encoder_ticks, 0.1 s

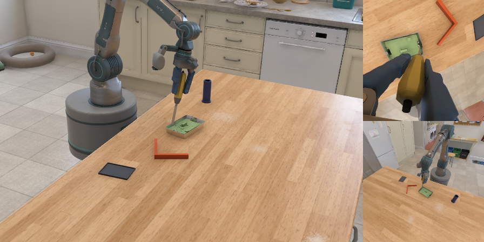R joints 9 9 110 -12 65 -143, 452 -114 196, -10 -17 -98, -63 -75 20, 30. Torso joints 30. Base. Camera 1198 -1686 914, -37 82 -44, 90 43 3
2149,2155,3298,1912,2792,416,30,30,0,0,2048

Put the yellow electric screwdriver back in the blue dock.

2126,2141,3287,1916,2821,432,21,30,0,0,2048
